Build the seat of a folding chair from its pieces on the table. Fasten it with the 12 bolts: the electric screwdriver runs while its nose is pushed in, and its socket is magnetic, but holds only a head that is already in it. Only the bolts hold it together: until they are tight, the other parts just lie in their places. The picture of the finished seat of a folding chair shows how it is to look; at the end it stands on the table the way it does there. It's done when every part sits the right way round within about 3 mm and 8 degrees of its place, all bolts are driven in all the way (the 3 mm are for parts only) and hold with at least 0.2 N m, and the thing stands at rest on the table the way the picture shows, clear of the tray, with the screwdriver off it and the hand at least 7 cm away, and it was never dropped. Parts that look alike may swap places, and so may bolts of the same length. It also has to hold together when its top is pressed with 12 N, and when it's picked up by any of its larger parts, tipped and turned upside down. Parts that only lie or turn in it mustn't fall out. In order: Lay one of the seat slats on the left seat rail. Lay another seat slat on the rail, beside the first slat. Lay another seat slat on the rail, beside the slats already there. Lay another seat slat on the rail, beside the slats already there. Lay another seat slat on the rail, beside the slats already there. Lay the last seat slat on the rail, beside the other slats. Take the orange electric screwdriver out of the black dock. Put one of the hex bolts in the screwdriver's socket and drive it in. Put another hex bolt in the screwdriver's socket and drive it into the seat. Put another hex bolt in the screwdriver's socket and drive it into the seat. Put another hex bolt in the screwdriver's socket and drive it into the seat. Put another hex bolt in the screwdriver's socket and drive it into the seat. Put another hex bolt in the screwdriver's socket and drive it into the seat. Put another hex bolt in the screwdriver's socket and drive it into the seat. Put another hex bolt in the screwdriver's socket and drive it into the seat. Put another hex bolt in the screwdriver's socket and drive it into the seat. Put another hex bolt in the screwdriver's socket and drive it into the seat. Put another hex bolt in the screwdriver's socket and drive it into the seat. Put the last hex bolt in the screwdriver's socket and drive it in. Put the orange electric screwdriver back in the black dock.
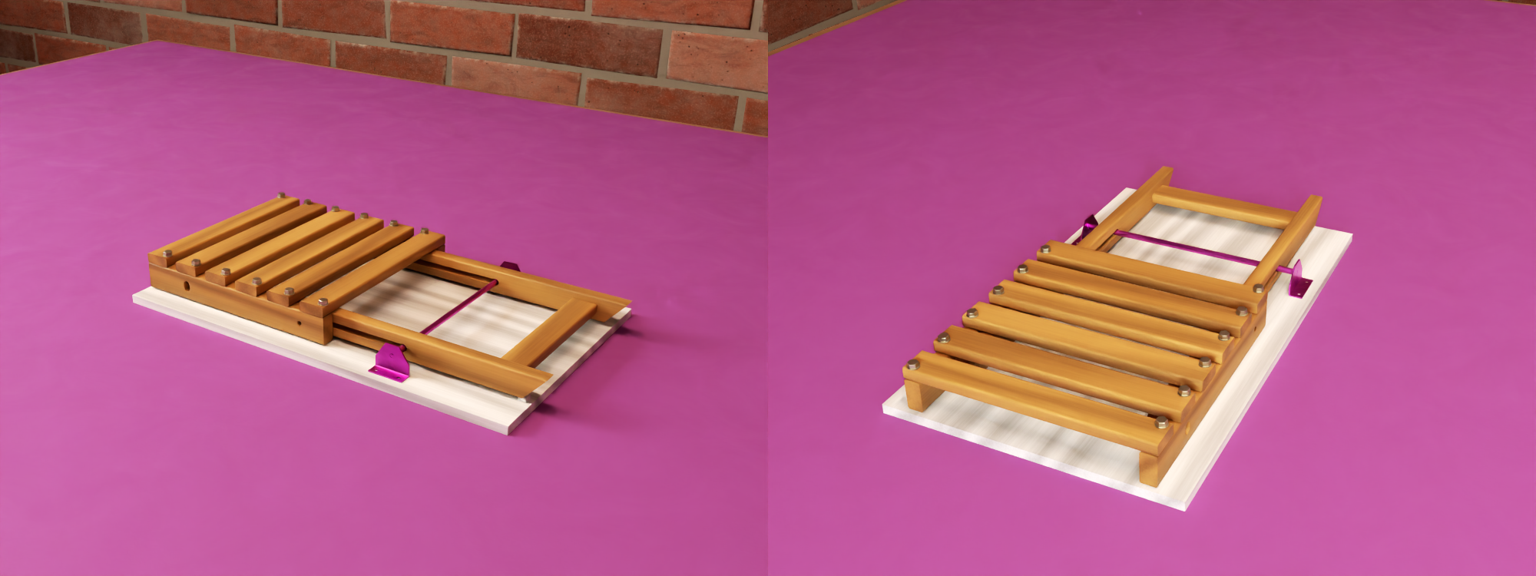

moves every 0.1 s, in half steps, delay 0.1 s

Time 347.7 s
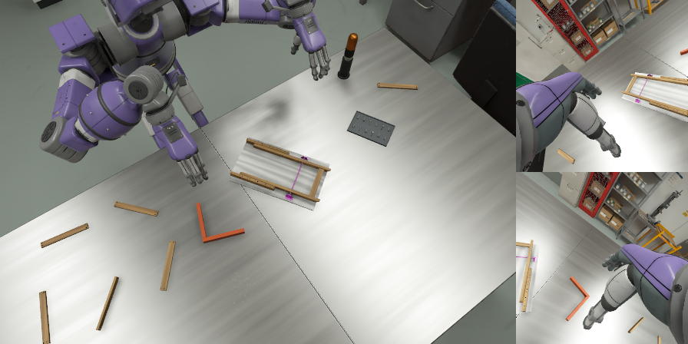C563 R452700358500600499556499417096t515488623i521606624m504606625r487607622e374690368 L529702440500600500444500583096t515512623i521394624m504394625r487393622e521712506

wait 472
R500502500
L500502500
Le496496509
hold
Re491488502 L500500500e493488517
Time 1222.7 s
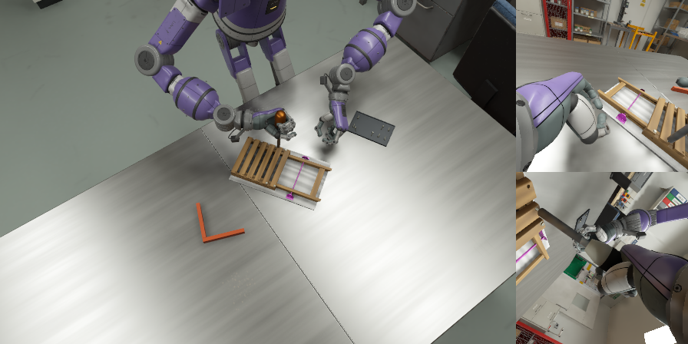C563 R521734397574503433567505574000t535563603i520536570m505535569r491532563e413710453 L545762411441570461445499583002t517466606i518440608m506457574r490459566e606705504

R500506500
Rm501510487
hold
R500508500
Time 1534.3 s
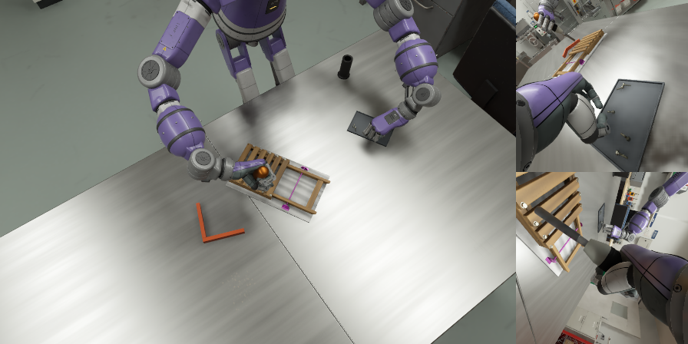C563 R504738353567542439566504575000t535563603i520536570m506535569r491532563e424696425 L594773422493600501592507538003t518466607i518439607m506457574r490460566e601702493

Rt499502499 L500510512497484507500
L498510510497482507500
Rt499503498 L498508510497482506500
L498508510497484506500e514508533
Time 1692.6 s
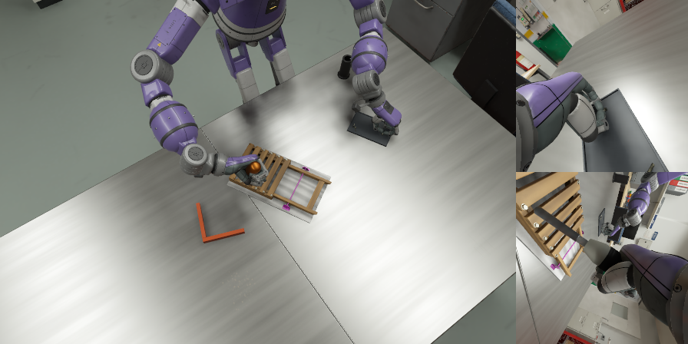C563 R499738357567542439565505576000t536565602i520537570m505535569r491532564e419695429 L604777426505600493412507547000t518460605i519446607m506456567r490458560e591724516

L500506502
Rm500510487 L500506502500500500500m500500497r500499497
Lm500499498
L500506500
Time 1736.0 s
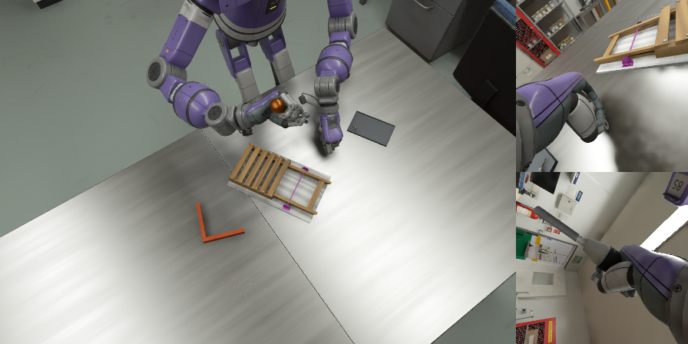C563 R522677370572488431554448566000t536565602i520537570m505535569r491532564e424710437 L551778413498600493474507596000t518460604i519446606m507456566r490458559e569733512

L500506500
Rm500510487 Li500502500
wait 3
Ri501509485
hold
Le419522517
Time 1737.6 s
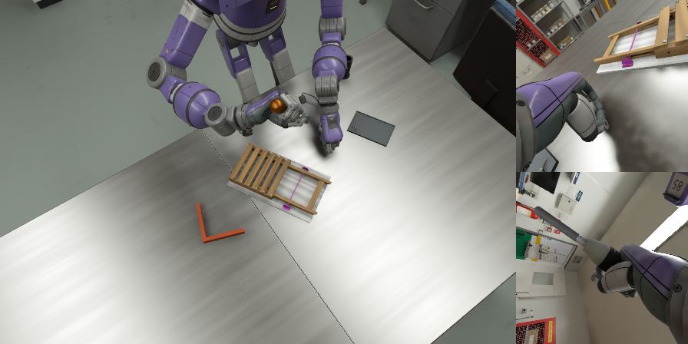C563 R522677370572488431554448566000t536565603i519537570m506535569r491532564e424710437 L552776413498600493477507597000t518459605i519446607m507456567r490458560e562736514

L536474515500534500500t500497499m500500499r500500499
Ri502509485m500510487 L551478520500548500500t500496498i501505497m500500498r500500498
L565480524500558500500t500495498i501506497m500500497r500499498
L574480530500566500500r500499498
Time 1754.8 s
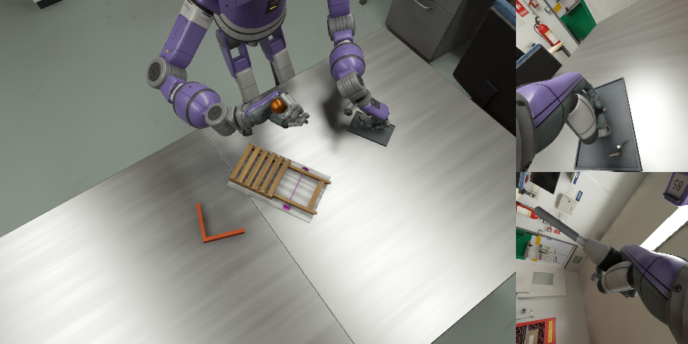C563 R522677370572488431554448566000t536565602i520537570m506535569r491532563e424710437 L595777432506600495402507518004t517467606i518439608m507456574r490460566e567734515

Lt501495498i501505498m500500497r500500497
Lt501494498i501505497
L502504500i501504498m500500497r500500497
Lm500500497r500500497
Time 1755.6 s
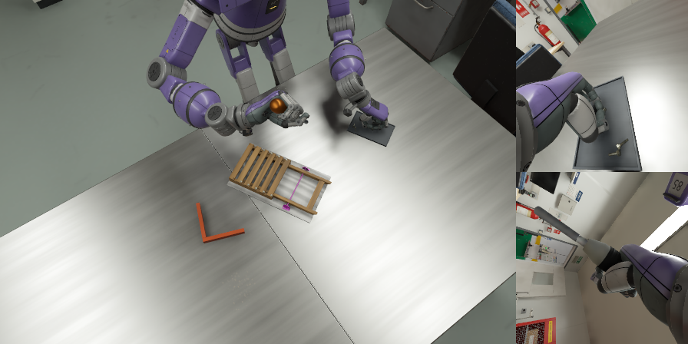C563 R522677370572488431554448566000t536565602i520537570m506535570r491532563e424710437 L595778432506600495402507518000t518460603i519446605m507456566r490460559e567734515

Lm500500497
Lr500499498
Lt500499501i500501500m500499499r500498499
Lt500499500m500499501r500499501
Rm500510487 Lm500500502
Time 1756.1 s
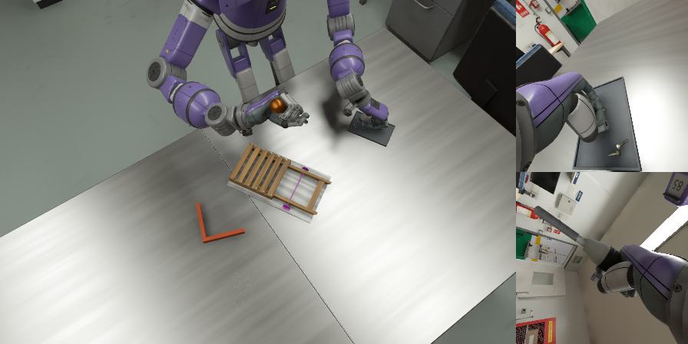C563 R522677370572488431554448566000t536565602i520537570m506535570r491532564e424710437 L595777432506600495402507518000t518460604i519446606m507455564r490458557e567734515

Lm500500502r500501502
Lm500500502
hold
Rr500512490 Lr500500501
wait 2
Rm499510487r499512490
hold
Le392516490
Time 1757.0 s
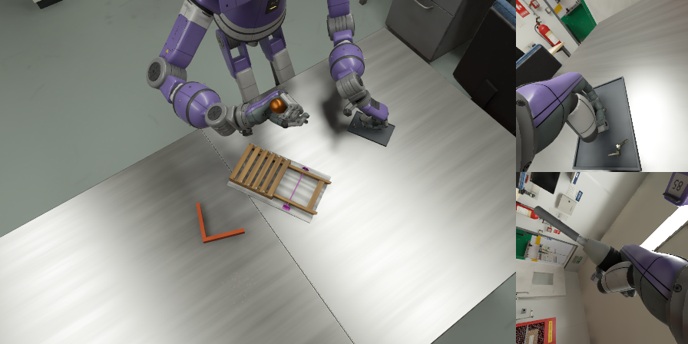C563 R522677370572488431554448566000t536565602i520537570m505535570r491532564e424710437 L595777432506600495402507518000t518460604i519446606m507456567r490458560e567734515

L500502500
Rt498506497 L497496506i500502499e456504496
L502484502
L502474500t500498500e518498501
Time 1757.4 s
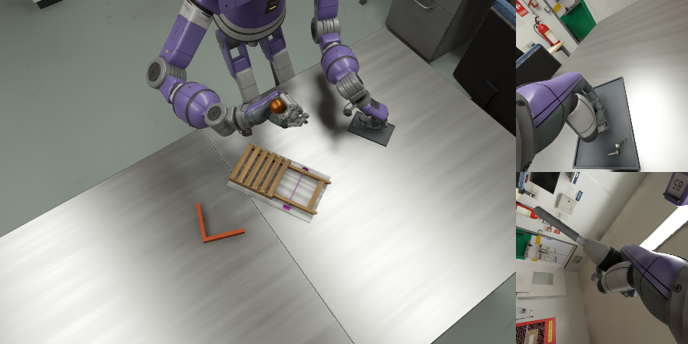C563 R522677370572487431554448566000t536565602i520537570m505535570r491532564e424710437 L595777432506600495402507518000t518460604i519446606m507456567r490458560e555736513

Rm500509486r498512489 L498476500i501503499r500500499e520498500
L500484500t501497499m500500499
L500494500t501496498i501504498m500500498r500499498e516498501
Lt501495498i501505497r500499498
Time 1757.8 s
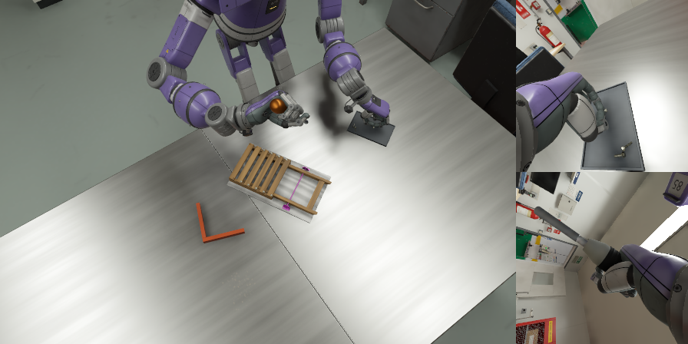C563 R522677370572488431554448566000t536565602i520537570m505535569r491532563e424710437 L595773432506600495402507518000t518459605i520447607m507456566r490458559e558736514

Rr499512490 Lm500500498r500499498
Rt498506496m501510487
Li500505497m500499498
hold
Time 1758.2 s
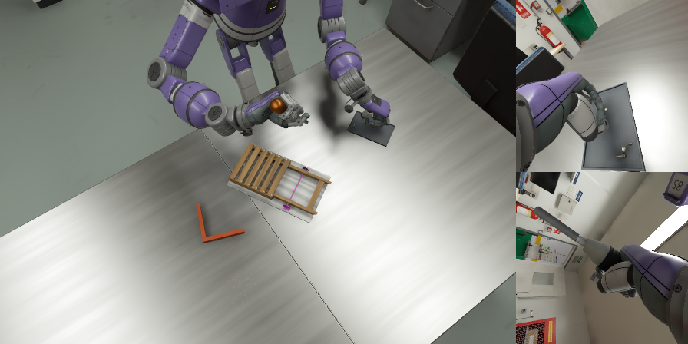C563 R522677370572488431554448566000t536565602i520537570m506535569r491532563e424710437 L595773432506600495402507518000t518459605i520446607m507455563r490457557e559736514

Lr500500499
Rm500510487
hold
hold
hold
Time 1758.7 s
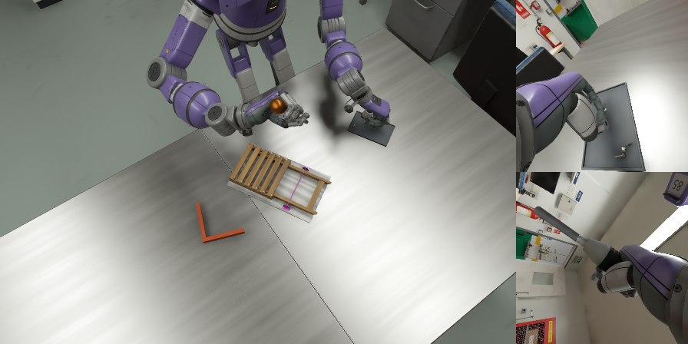C563 R522677370572488431554448566000t536565602i520537570m505535569r491532563e424710437 L595773432506600495402507518000t518459605i519446607m507455563r490457556e559736514

hold
hold
hold
Rt498505496
hold
hold
hold
hold
hold
Rt498504498
hold
hold
hold
Rm499510487
hold
hold
Rm500510487
Rt498504498
Rr499512491
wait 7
Rr499512490
Rm501510487
L500494500
L500484500e512498500
L498468500498500502500e526496501
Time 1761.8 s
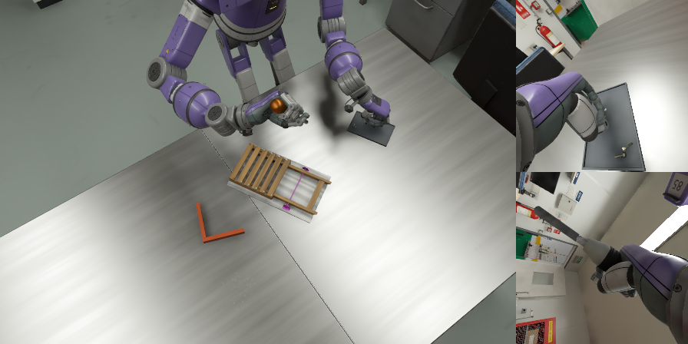C563 R522677370572488431554448566000t536565602i520537570m506535569r491532564e424710437 L595771432506600495402507518000t518459605i519446607m507455563r490457556e560736514

L493456497495502503500e541492500
L481444490491508506500t500495497e538492503
R500500500m500510487 L468436486482514511500e523496508
R502506500 L452436477472520519500e527496517
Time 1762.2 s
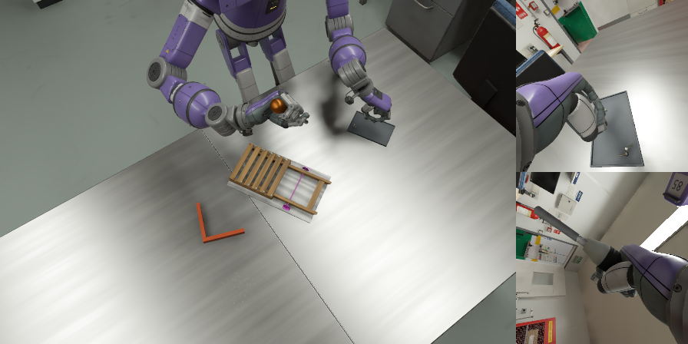C563 R522677370572487431554448566000t536565602i520537570m506535569r491532564e424710437 L591760430502599488403504522000t518459605i519446607m507455563r490457556e567735514

R507512505502502502500 L437442466461526525500e540494526
R515522509 L427450458456532530500
R522532512504504503500 L421454454451536533500e506506534
R524540515504504501500 L419460454451536533500
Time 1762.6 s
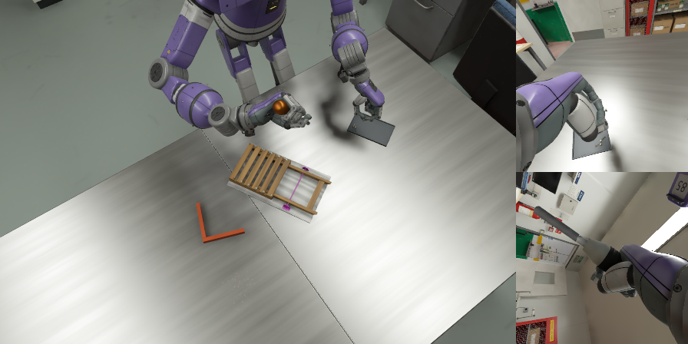C563 R525682371571489430556448565000t536565602i520537570m506535569r491532564e426713439 L576749421477590462410495543000t518459605i519446607m507455563r490457556e571734520

R525542519506504501500i501509485 L421470454449534533500
R525544521504506503500t498505498 L423478455449534533500
R527544519504506503500 L423484455449534531500e503502525
R527548517504504503500 L428488460454532530500
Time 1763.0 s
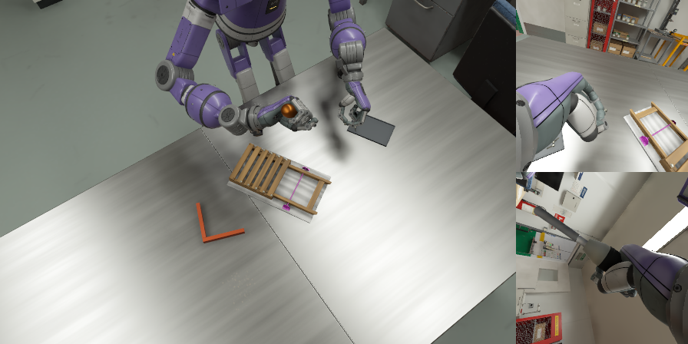C563 R530691375568491427559447562000t536565602i520537570m506535569r491532564e429718443 L558743411447564444424495565000t518459605i519446607m507455563r490457556e570736526

R527546517504504503500 L437492468460528527500
R525546517 L452496475468520520500
R523540517504502503500m499510487 L469498482479514514500
R522536514t498505496 L482500488488508508500
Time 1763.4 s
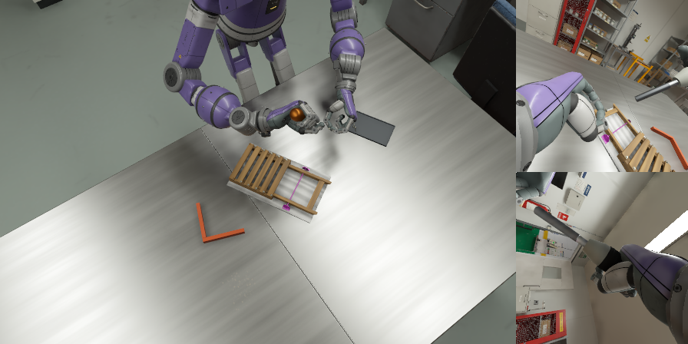C563 R535701378566492426561447560000t536565603i520537570m505535569r491532564e433723447 L547741405431543442436500577000t518459605i519447607m507455563r490457556e572735526

R520530514
R514524511 L498502500498500502500
R511518508 L500500500
R506510503i502509485m500510487
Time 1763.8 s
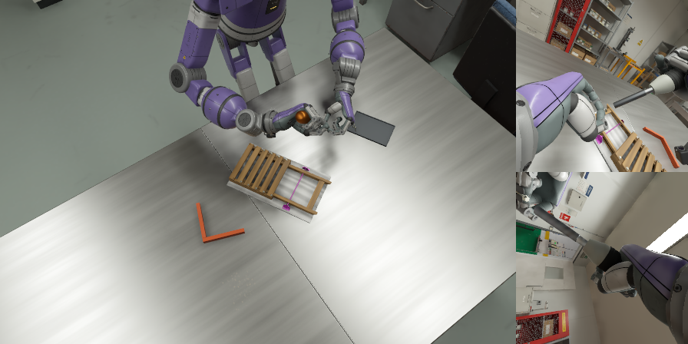C563 R539706380566493426561447559000t535566601i519537570m505535569r491532564e436726450 L546741405429540442437501578000t518459605i519447607m507455563r490457556e572735526

R504504501
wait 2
R500500500
Rr499512489
Rm501510487
hold
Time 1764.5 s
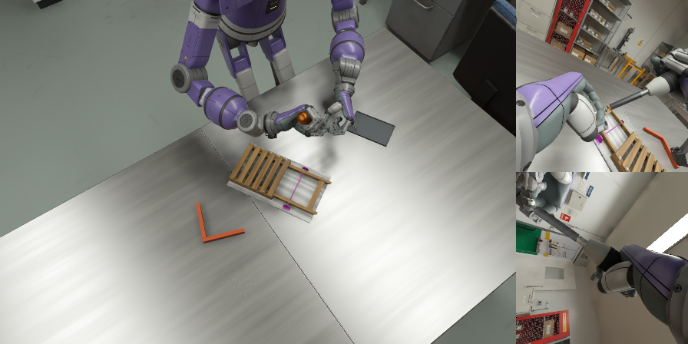C563 R539707380567493426561447559000t536565601i520537570m506535569r491532563e437726450 L546741405429540442437501578000t518459605i519447607m507455563r490457556e572735526

hold
Rt498504498
Rr499512490
hold
hold
hold
Rm500510488
hold
hold
hold
hold
hold
Rt499505497
hold
Rm499510487
hold
hold
Rm500510487
hold
hold
hold
hold
hold
hold
Rt498505497
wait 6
Rm501510487 Lt501495497
hold
hold
hold
hold
hold
R500502498505496497500
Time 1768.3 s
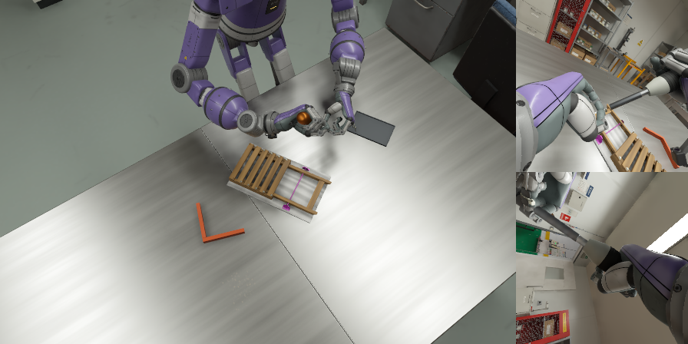C563 R539707380567493426561447559000t536565602i520537570m506535570r491532563e437726450 L546741405429540442437501578000t518459605i519447607m507455563r490457556e572735526

R501508494510490492500m500510486 Li501505498
R503510494509490494500
R504508499
R504504503502498500500t497505497
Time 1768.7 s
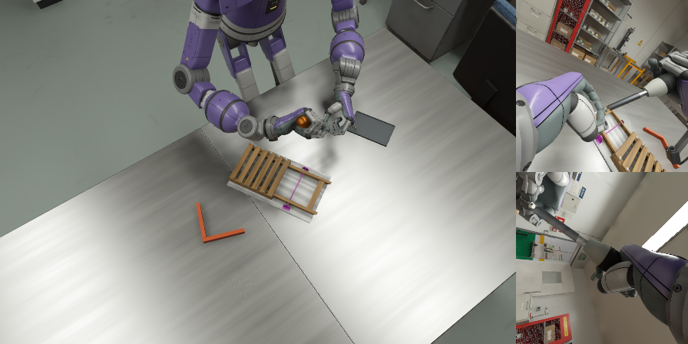C563 R540709380570494429555442560000t536565602i520537570m506535569r491532563e439727449 L546741405429540442437501578000t518459606i519447607m507455563r490457556e572735526

R503506505
R502508500507508505500
R498510498512518510500m499510487
hold
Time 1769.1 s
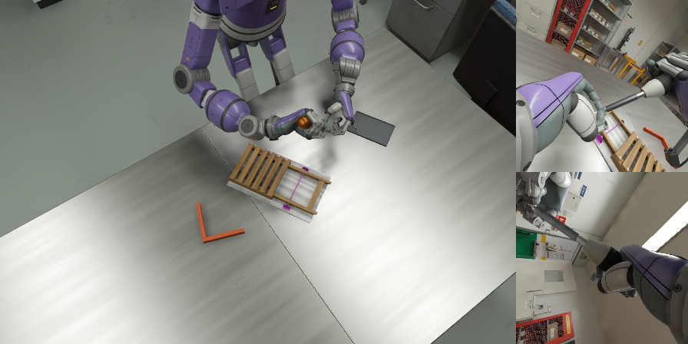C563 R540710380567498425560442555000t535565602i520537570m505535569r491532563e438727450 L546741405429540442437501578000t518459606i519447607m507455563r490457556e573735526

R498502502502504502500
R504498503493490495500
R507494507488478490500t498505497
R508492510486474487500r498512491
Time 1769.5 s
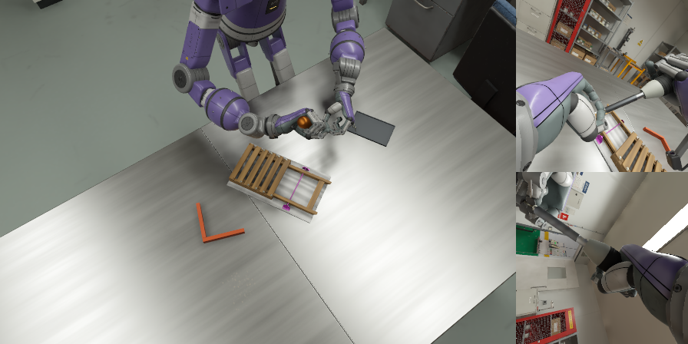C563 R540710380570494429556442560000t535565602i520537570m505535569r491532563e439727450 L546741405429540442437501578000t517459605i519447608m507455563r490457556e573735526

R507490507488478490500m500510487
R506494503497494495500 L500500500
R502500498506508503500r499512490
R497506493512520510500
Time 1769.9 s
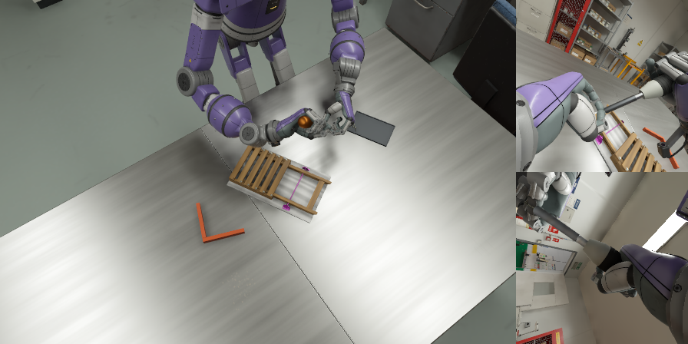C563 R541709381574490433551443564000t535565602i520537570m505535570r490532564e441727448 L546741405429540442437501578000t518459606i519447607m507455563r490457556e573735526

R494510491518528514500t499505497
R493508493514524511500
R494506497509514506500m501510486
R500500502498498498500
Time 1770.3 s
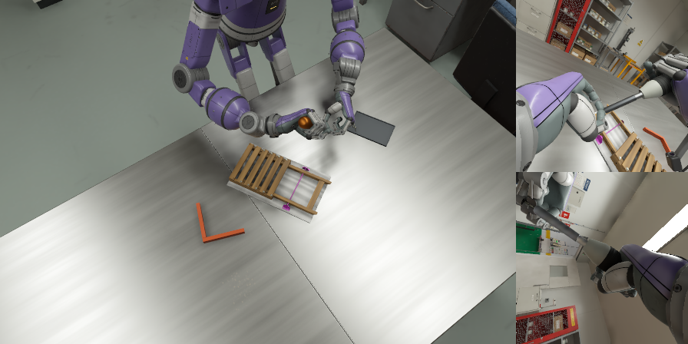C563 R540711380565501424562442552000t536565602i520537570m506535569r491532564e438727451 L546741405429540442437501578000t518459606i519447608m507455563r490457556e573735526

R505496505491486492500
R507494505491484492500r499512490
hold
hold
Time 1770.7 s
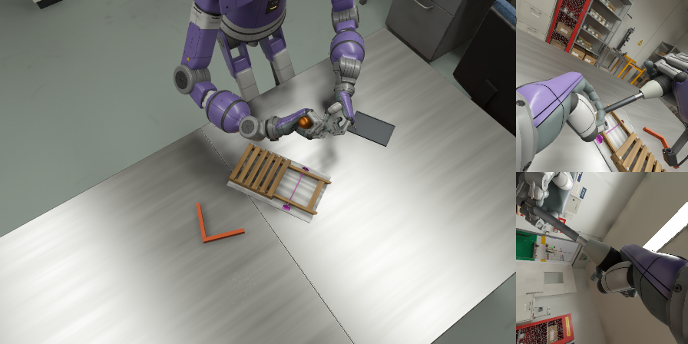C563 R541710381571494430555442560000t536565602i520537570m506535569r491532564e439727449 L546741405429540442437501578000t518459606i519447607m507455563r490457556e573735526

hold
Re496496497
hold
Rm500510487
hold
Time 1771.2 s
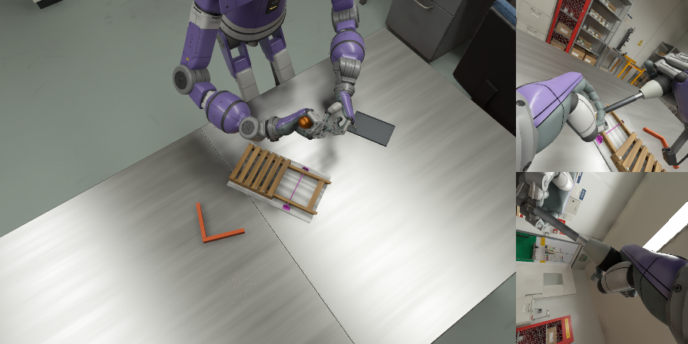C563 R541710381571494430555442560000t536565602i520537570m506535569r491532564e439726449 L546741405429540442437501578000t518459606i519447607m507455563r490457556e573735526

hold
hold
Ri502509485r500512490
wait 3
R500500502500502498500
hold
Rr499512489
Rt498505497
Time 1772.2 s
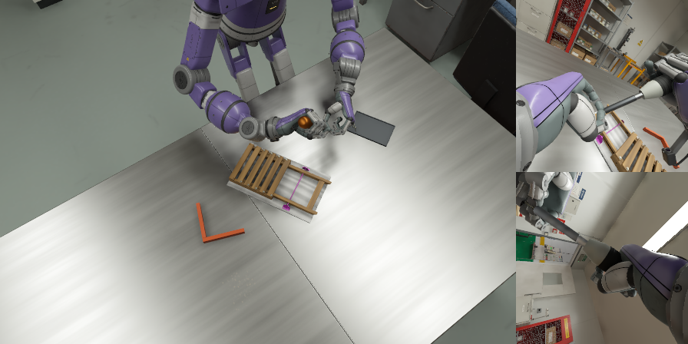C563 R541710381571494430555442560000t536565602i520537570m505535569r491532563e439727449 L546741405429540442437501578000t518459606i519447607m507455563r490457556e573735526

hold
hold
L498498500
Rm499510487
Rr498512490
hold
hold
hold
Rm500510487
hold
hold
hold
Rt497506497
Rm501510487r499512490
hold
hold
hold
hold
Rt498506496
Rr500512489
hold
hold
hold
Rm500510487
Rr499512490
hold
hold
hold
Rt499506497
hold
hold
Rm499510487
Rt498506496r498512490
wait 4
Rm500510487
hold
hold
hold
Rm501510487r499512490
hold
hold
hold
Lt502495497
hold
Rt497506496r500512489
Li501504497
hold
hold
Rm500510487
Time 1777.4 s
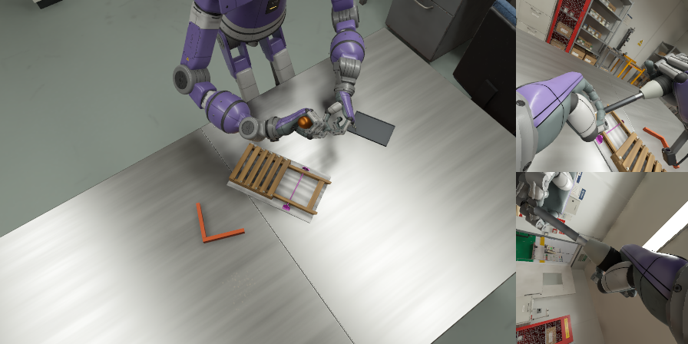C563 R541710381571494430555442560000t535566602i520537570m505535569r490532564e439727449 L546741405429540442437501578000t518459605i519447607m507455563r490457556e573735526

Rr499512490
Rt498505497
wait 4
Rm499510487r498512490
hold
Ri501509485 Lt501497498i500503498
Lt500499500i500501500
Lt500501500i500499500
Lt500502500i500498500
R500498500 L502498500t500501500i500499500
R496494497m501510486 L507494505t500501500i500499500
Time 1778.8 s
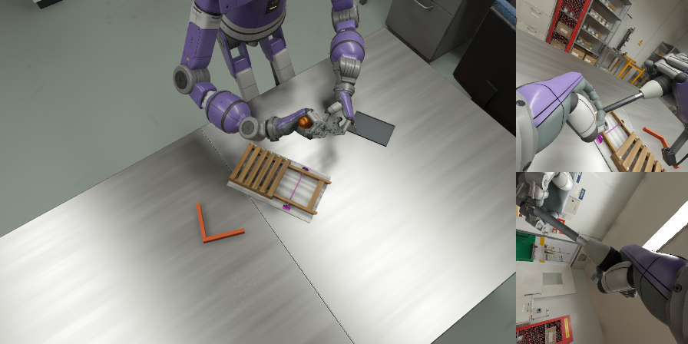C563 R541710381571494430555442560000t535566602i519537570m505535569r490532564e439727449 L546740405429540442437501578000t517461605i519445607m507455563r490457556e573735526

R491490496500500502500r499512490 L510492510502500498500t500504500i500496500
R476488496497500504500t499504497 L508498514509500496500i500495500m500500501r500500501
R460492498496500509500i502509485 L498504512514500490500t500504501i499496501m500501505r500501505
R438500505493498515500 L484510509521498486500m500502507r500503506
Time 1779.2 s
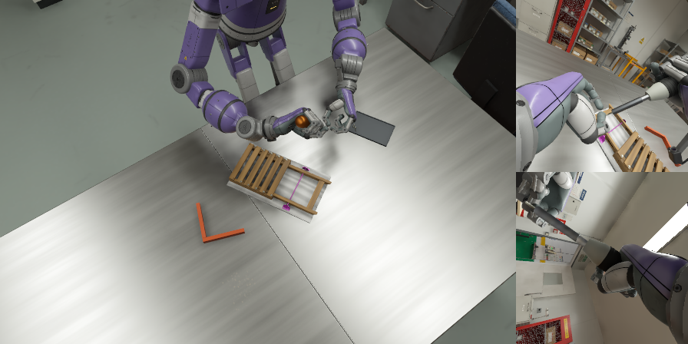C563 R536709380571495430557445561000t536565601i520537570m506535569r491532564e434724449 L548740407430545444437499578001t517464605i519441607m507455564r490458557e574734527

R420508511490496520500 L470516507526498482500m500502508r500502507
R403522520487494526500 L460524505528500479500m499500506r500501505
R396532525486494530500m500510487r500512490 L455528504527504477500t500501500m499500504r500500504e492498466
R399540526487494528500 L454532506520506479500e505494472
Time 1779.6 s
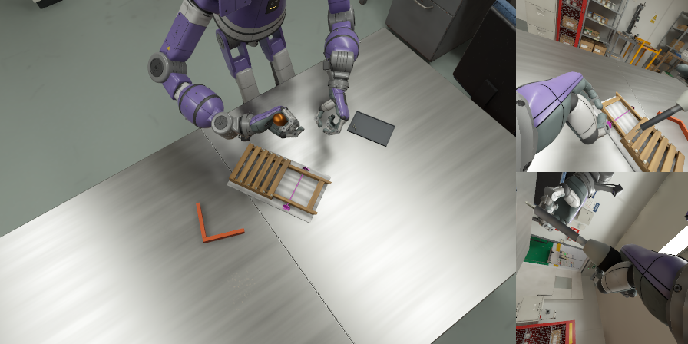C563 R518713384574501432562460567000t536565601i520537570m506535569r491532564e417714453 L540745409438563454437494577002t517466606i518440608m506457573r490460565e569735521

R406548523487496526500 L456538508512508480500
R425548518490496522500 L457544510503510486500m500500501
R441548513492498519500 L459550511498512491500
R462544505496498511500t498504498 L466548508494510497500
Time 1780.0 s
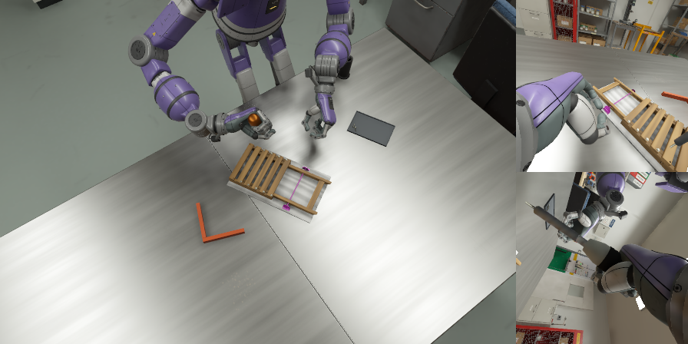C563 R501723389575508434565477572000t536565601i520537570m506535569r491532564e407706459 L532754411442572461441497581003t517466606i518440608m506457574r490460566e567736521

R479540502499500506500r499512489 L473544505496508499500
R492532500 L479534502496506499500
R498522502 L485522501
R502512500r498512490 L492512500
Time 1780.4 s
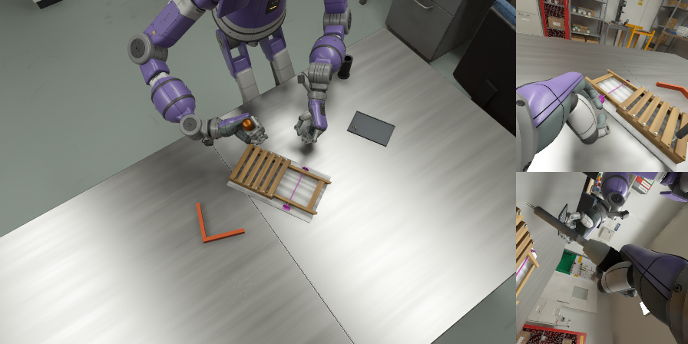C563 R499730389575508434566479572000t536565602i520537570m506535569r491532563e408708460 L527762412441571461445500583003t517466606i518440608m506457574r490460566e565736523

R502506500502500502500 L498504500500500502500
R500502498
R500502500
L500500500
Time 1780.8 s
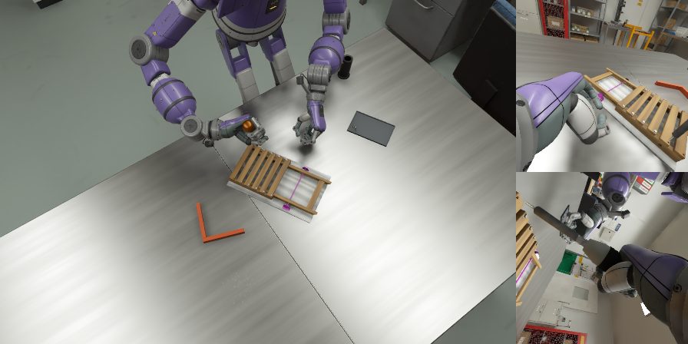C563 R499731389575509434566479572000t536565602i520537570m506535569r491532563e408708460 L527762411441571461445500583003t517466606i518440608m506457574r490460566e564737523

hold
Rm499510487
hold
Rr499512490
Rm500510487
hold
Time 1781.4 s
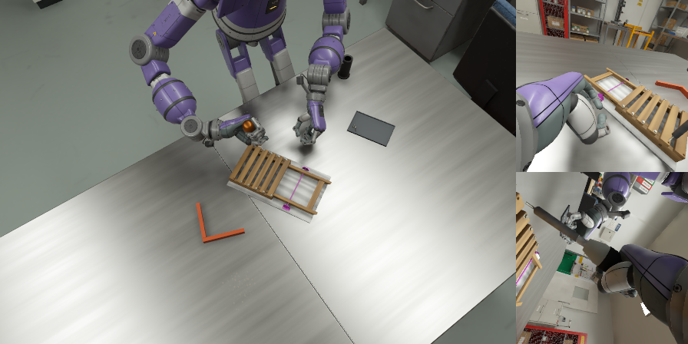C563 R499731389575509434566479572000t536565602i520537570m505535569r491532563e408708460 L527762411441571461445500583003t517466606i518440608m506457574r490460566e564737523

hold
hold
hold
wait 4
Rt498505498
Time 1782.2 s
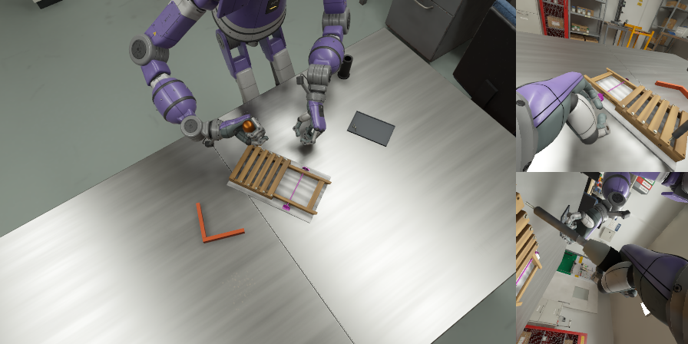C563 R499731389575509434566479572000t536565602i520537570m505535569r491532563e408708460 L527762411441571461445500583003t517466606i518440608m506457574r490460566e564737523

hold
R500502500500500502500
R500504502499500504500
R500506502
R500506502
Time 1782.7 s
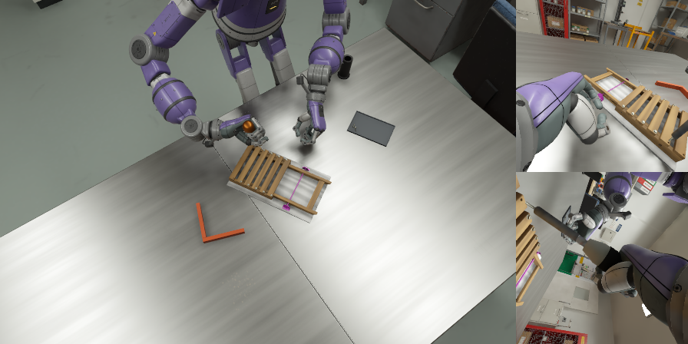C563 R499732389575509434566480572000t536565603i520537570m505535569r491532563e408708460 L527762411441571461445500583003t517466606i518440608m506457574r490460566e564737523

R500506500m501510487
Rt498505496
R500502498
Rm500510487
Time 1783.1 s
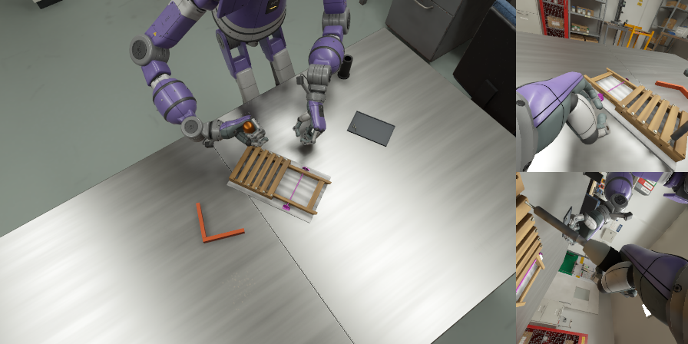C563 R499733389575510434566480572000t536565601i520537570m506535569r491532563e409708460 L527762411441571461445500583003t517466606i518440608m506457574r490460566e564737523

R500502498t498505497
R500500502498500502500
R506496511491500506500
R510494522484500509500
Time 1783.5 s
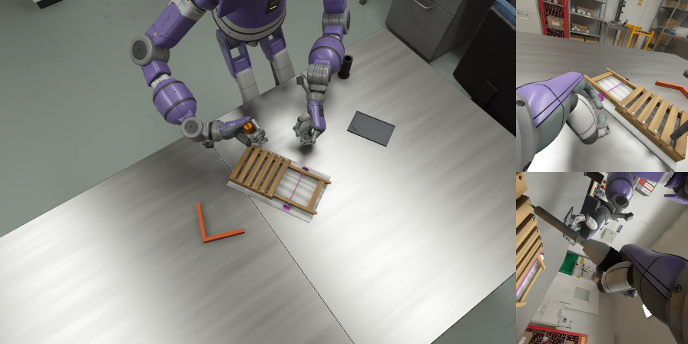C563 R500733390575509434567485573000t536566601i520537570m506535569r491532563e408708461 L527762411441571461445500583003t517466606i518440608m506457574r490460566e564737523

R515492527479500512500
R515494529477500512500
R515494529477500512500
R512498525482500511500
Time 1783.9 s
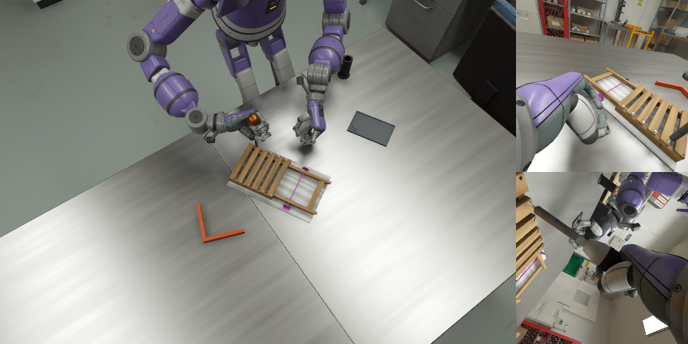C563 R502732396574505433567500574000t536566601i520537570m506535569r491532563e406706464 L527762411441570461445500583003t517466606i518440608m506457574r490460566e564737523

R507498516
R503500507
Rt498505498
R500502500500498500500m499510487
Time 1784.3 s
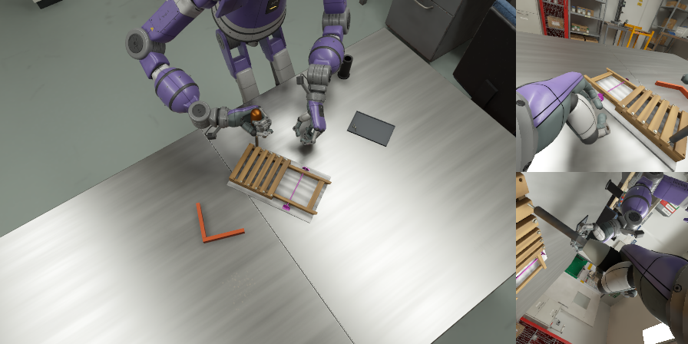C563 R503732398574503433567505574000t536565602i520537570m506535569r491532563e405706465 L527762411441571461445500583003t517466606i518440608m506457574r490460566e564737523

hold
Rt498505497
R500500500
R500502500m500510487
